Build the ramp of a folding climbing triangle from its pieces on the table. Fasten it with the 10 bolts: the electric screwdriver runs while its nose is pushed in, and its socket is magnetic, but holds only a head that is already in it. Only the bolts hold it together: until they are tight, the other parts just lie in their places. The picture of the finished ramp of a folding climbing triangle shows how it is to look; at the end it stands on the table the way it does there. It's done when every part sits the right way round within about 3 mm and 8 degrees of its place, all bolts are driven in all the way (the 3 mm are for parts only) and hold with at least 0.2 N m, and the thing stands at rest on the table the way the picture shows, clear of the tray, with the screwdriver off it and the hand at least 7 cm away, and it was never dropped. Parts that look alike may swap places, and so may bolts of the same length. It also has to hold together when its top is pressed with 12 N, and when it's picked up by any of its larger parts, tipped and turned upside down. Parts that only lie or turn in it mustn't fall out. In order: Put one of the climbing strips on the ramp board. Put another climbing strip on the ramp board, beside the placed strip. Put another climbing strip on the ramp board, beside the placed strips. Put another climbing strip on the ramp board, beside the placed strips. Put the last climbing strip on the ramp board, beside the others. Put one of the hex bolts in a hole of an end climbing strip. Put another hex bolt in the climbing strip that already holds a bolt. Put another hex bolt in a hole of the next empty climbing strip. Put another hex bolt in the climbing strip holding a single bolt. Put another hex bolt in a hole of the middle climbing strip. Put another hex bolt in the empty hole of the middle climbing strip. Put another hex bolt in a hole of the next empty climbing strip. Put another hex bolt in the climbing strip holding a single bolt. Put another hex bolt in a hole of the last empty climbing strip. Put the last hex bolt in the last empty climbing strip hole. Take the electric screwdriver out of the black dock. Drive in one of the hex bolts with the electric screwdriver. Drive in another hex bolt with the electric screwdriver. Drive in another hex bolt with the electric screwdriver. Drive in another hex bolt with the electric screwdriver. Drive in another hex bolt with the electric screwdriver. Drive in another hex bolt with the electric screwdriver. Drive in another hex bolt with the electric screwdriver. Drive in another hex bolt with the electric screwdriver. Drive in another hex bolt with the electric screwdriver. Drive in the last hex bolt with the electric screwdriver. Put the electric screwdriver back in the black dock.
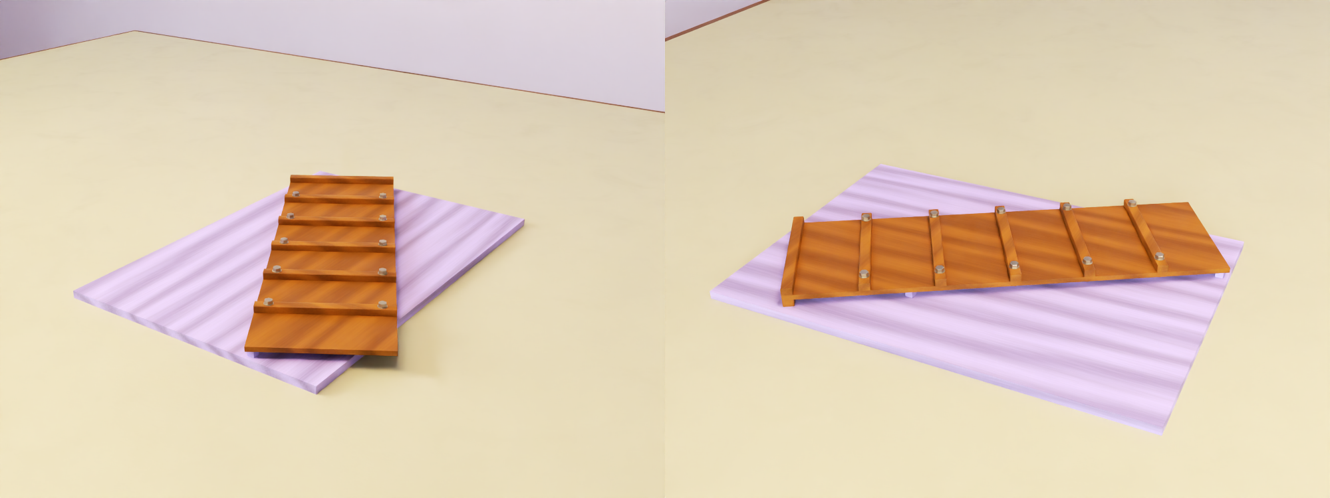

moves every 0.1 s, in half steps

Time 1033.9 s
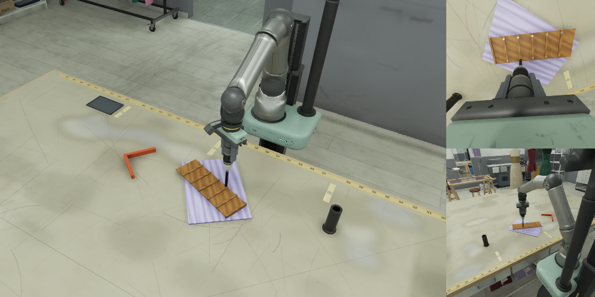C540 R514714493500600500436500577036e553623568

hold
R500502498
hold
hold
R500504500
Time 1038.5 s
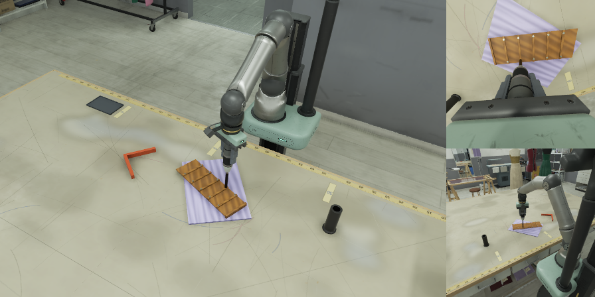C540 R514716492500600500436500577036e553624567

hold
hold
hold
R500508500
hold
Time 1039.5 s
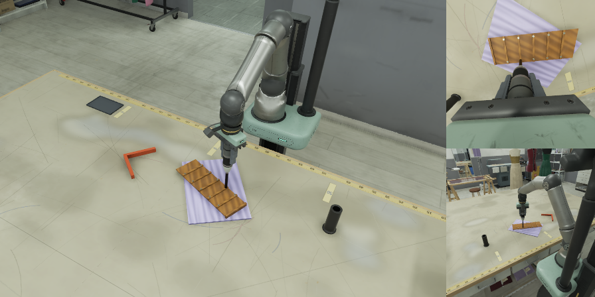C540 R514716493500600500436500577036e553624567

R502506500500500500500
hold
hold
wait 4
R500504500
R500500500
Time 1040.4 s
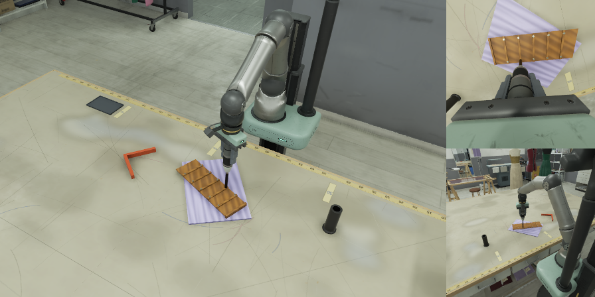C540 R514716493500600500436500576036e553624567

R502498496504500502500
R507498491507500507500
R512502485513500510500e519514472
R516504482515500512500
R519506478518500516500
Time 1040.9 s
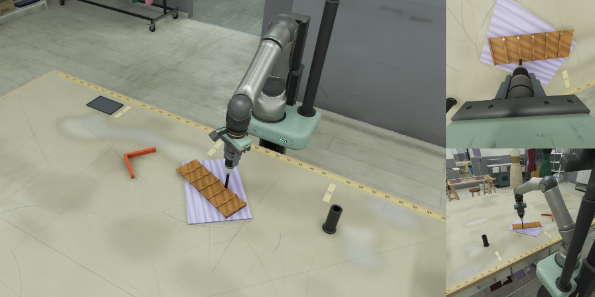C540 R517716490493599509436489576036e557627562

R519506476518500516500
R519508476518502516500
R519510478518500516500
R516510482515500512500
R512508487511500509500
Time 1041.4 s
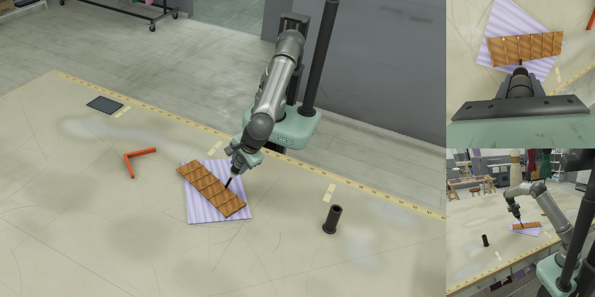C540 R522717483478594526439466572036e563635550

R507504493505500505500
hold
R500498500
R500494500500500500500
R500490498
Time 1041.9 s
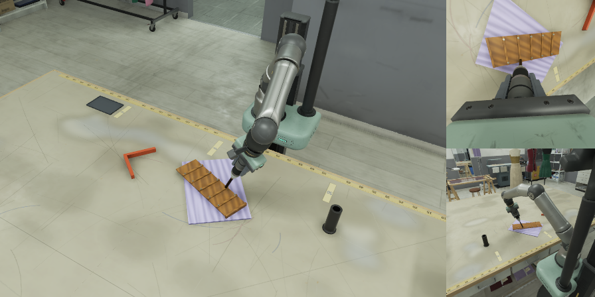C540 R523718483476593529440463571036e564637548

R500486498
R500482500496500498500
R502482500491500493500
R498482502485500488500
R493486505480500483500
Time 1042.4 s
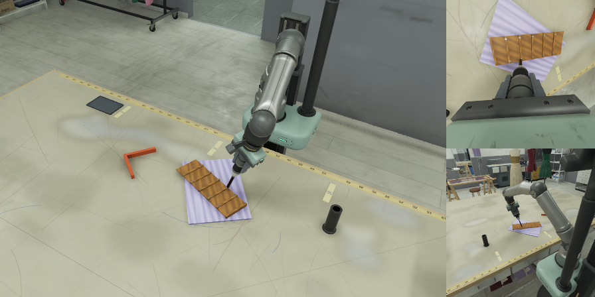C540 R523714482481596522438471573036e562633552

R491490511478500481500
R490490513476500479500
R493492509478500481500
R495494507482500484500
R500498504489500491500
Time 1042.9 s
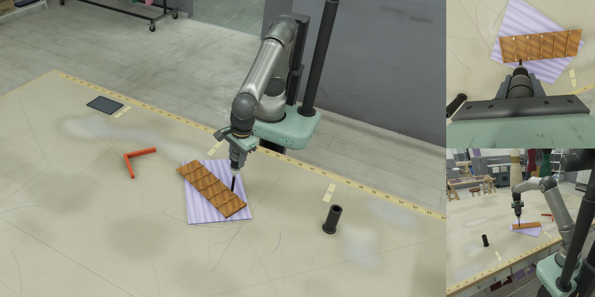C540 R521712485499600502435498576036e556626563

R498498502
hold
R498498500500500500500
hold
hold
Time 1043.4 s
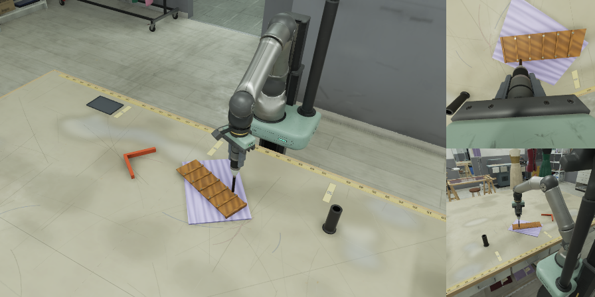C540 R520713485500600500436500576036e556626564

hold
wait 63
R502496498
R505498495
R507500493
R507500491
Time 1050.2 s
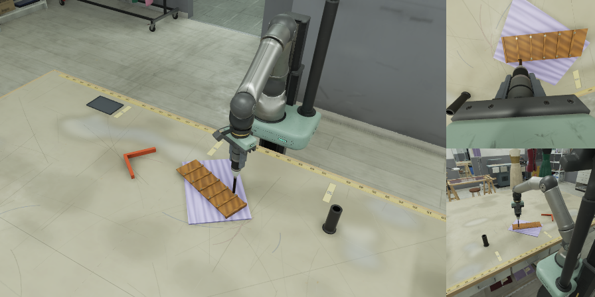C540 R521713484500600500436500577036e556626563

R507500491
hold
R502502498
hold
R500502500
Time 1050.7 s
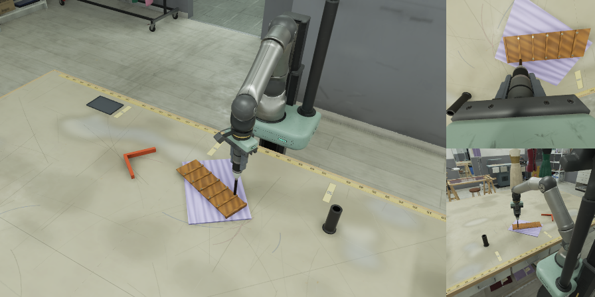C540 R522714483500600500436500576036e556627562

hold
R500502500
hold
R502502500
hold
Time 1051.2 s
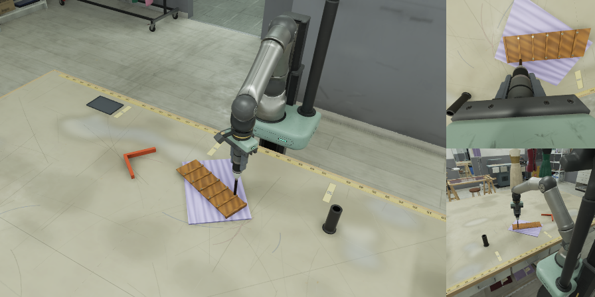C540 R522714483500600500436500576036e556627562

R502504500
R502504500
hold
R502504498
hold
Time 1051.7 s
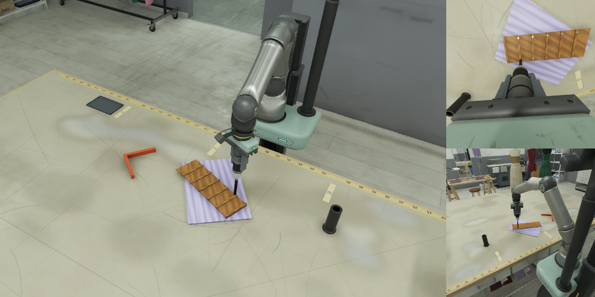C540 R522714483499600501436499577036e556627562

hold
hold
R502502500
R502504500500500498500
hold
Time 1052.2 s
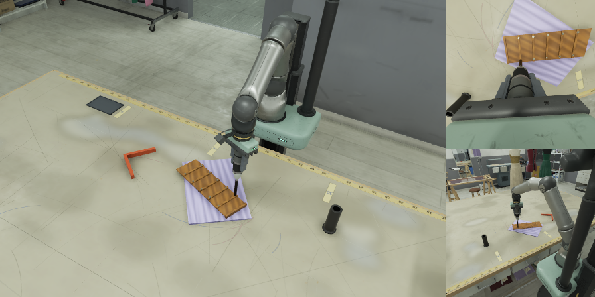C540 R522715483499600500436500576036e556627562

R502504500
hold
R502506500
hold
R502506500
hold
R502506500
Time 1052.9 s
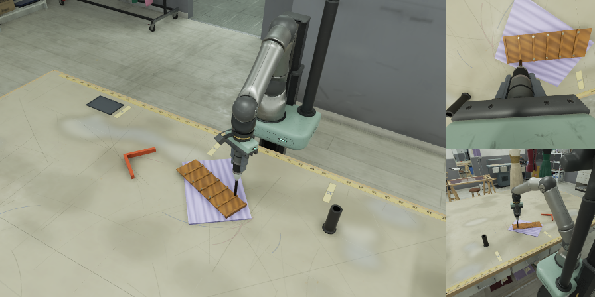C540 R522715483499600500436500576036e556627562

hold
hold
hold
hold
R500506500
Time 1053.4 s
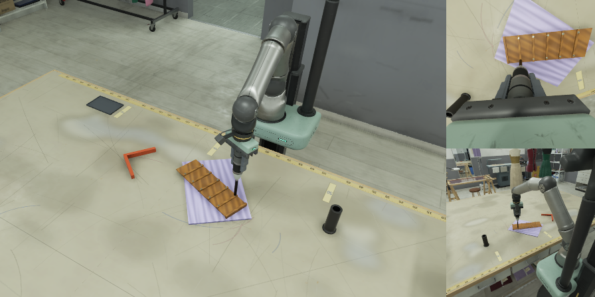C540 R522715483499600500436500576036e556627562

hold
R502506500
hold
R502506500
hold
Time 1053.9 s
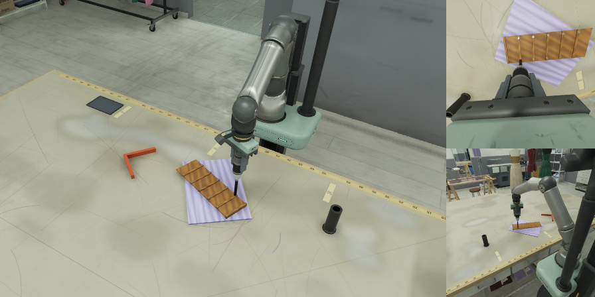C540 R522715483499600500436500576036e556627562

hold
R502506500
hold
R502506500
hold
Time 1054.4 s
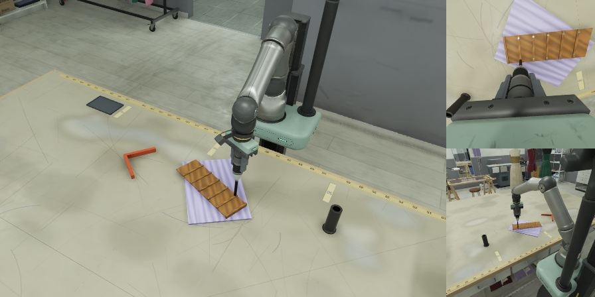C540 R522716483499600500436500576036e556627562

R502506500
hold
hold
R502506500
hold
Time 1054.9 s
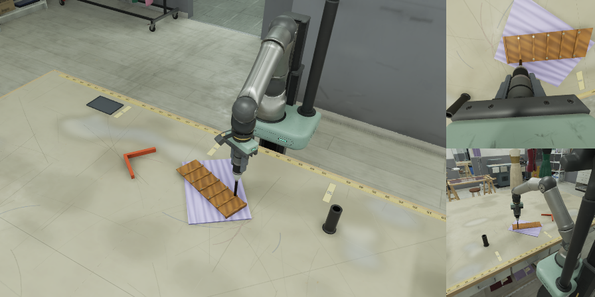C540 R522716483499600500436500576036e556627562

R500508500
hold
hold
R502506500
R502508500
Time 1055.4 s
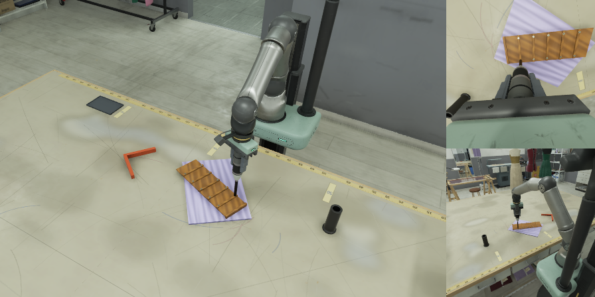C540 R522716483500600500436500576036e556627562

hold
hold
hold
hold
R502508500
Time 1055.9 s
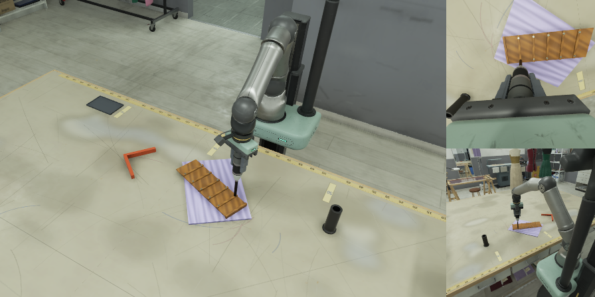C540 R522716483500600500436500576036e556627562

hold
hold
hold
hold
hold
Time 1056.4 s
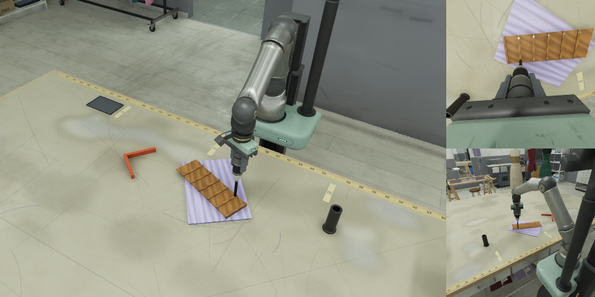C540 R522716483499600500435500576036e556627562

hold
hold
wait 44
R502504500
R500500500
R502498498502500500500
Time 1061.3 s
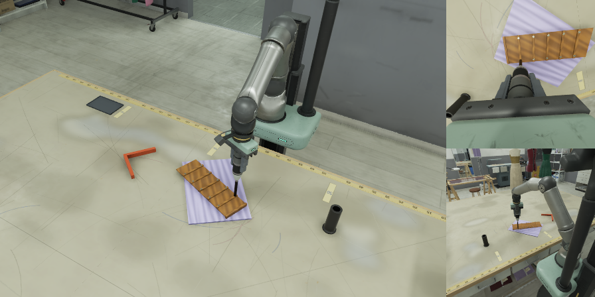C540 R522716483500600500436500576036e556627562

R507500493507500505500
R512500487511500509500
R514502482515500512500
R517504480516500514500
R519508476520500515500
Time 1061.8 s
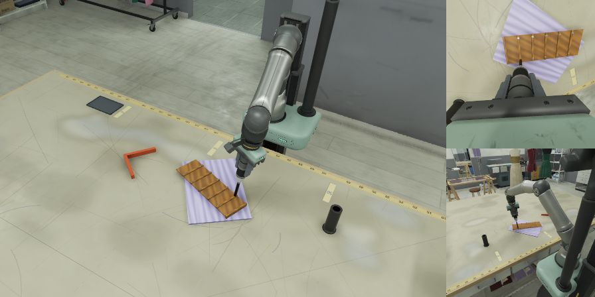C540 R526716478488598513436483575036e560632555

R519510476520500517500
R519510476518500514500
R515510480514500514500
R512510483511500509500
R507506489507500507500
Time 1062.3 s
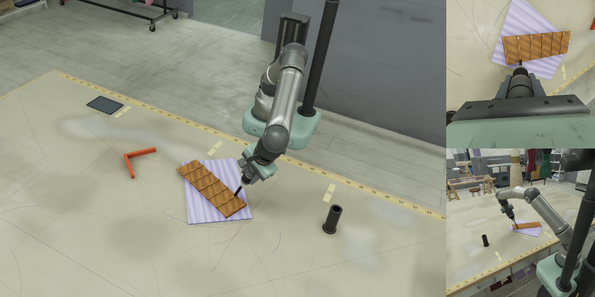C540 R531718473476593528440463571036e565642543

R502502496
R500498500
R500496500
R500492500
R500488500
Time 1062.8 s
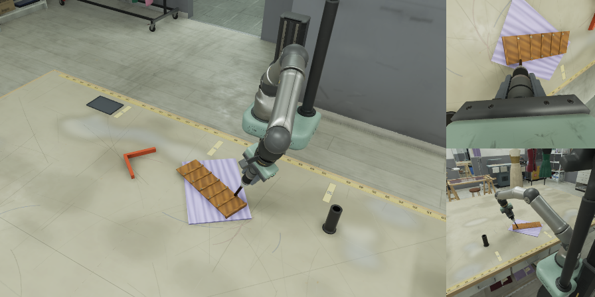C540 R531717473476593529440463571036e566643542

R502476498
R506458497
R521442494498500498500
R543436491495500495500
R564442486491500493500
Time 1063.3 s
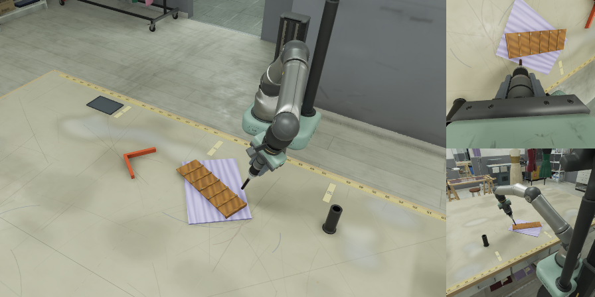C540 R538704471478594526439466572036e567641544

R575454481491500493500
R577466479491500493500
R579472477491500491500
R579474477489500491500
R577476479489500491500
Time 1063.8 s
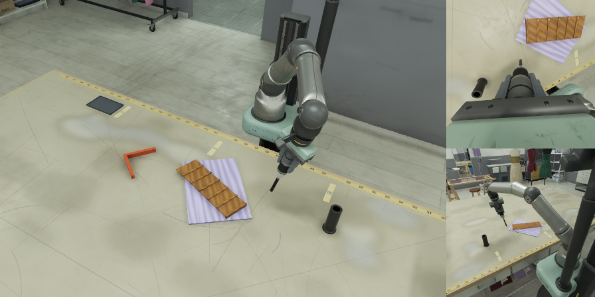C540 R559696465486598516437478575036e572639546

R581476484491500491500
R583478484491500493500
R583480482491500493500
R579480479489500491500
R577482477489500491500
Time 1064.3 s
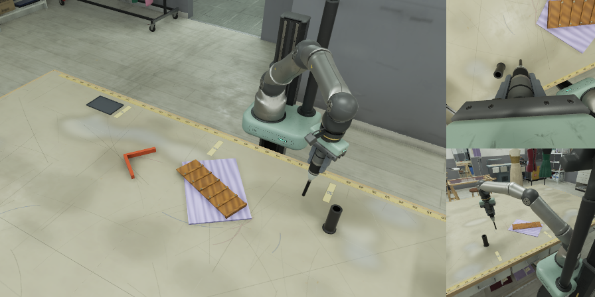C540 R581691460494600507436491576036e578640546

R579482477491500493500
R581486478491500493500
R579492479493500493500
R567500482495500495500
R544516485496500498500
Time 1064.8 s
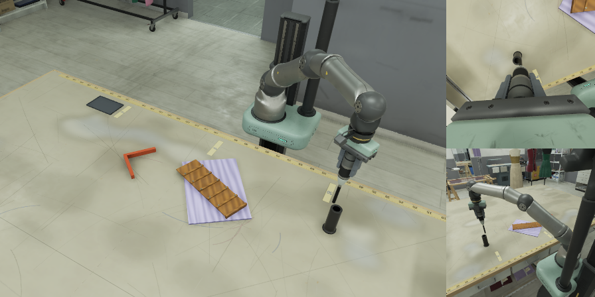C540 R602689454499600501436499577036e584646542

R525518491
hold
R502500500
hold
R500498500
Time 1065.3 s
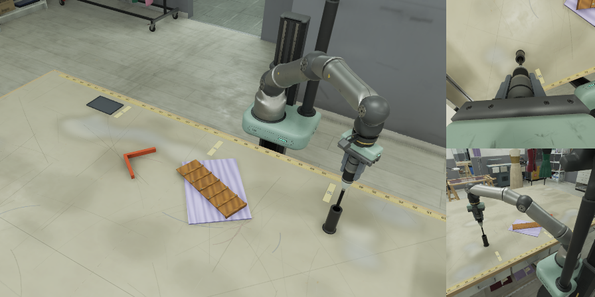C540 R604691453499600500436500577036e586648541

hold
hold
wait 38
R500502500
R500518498
R500534496
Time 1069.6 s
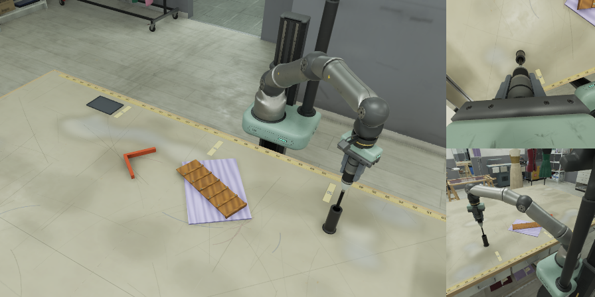C540 R604693453499600500436499577036e586648541

R500546498
R500550502
R500552502
R502552500
R502550500
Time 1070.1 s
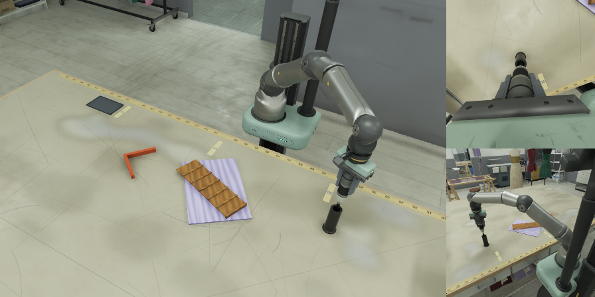C540 R604708453499600500436499577036e587647542

R502546500
R500540500e510504499
R500534500
R498522500
R498514502
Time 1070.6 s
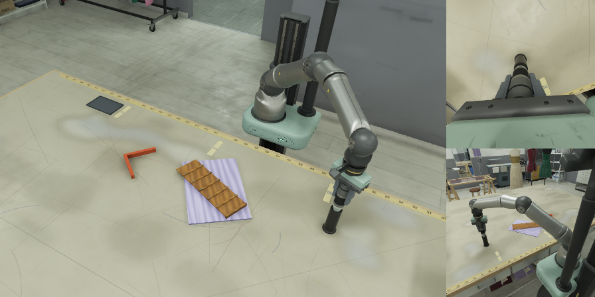C540 R604719453499600500436499577036e588648541

hold
hold
hold
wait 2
R502502498500500498526
R502504498
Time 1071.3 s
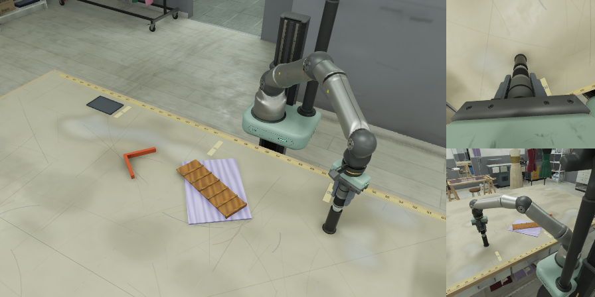C540 R604719453500600500436500577054e588648541

hold
hold
hold
hold
hold
R500484502
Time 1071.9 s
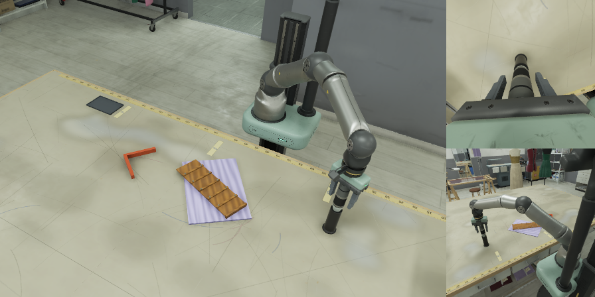C540 R604720453500600500436500577062e588648541

R500460502
R500440502
R500432500
R500428500
R498430500
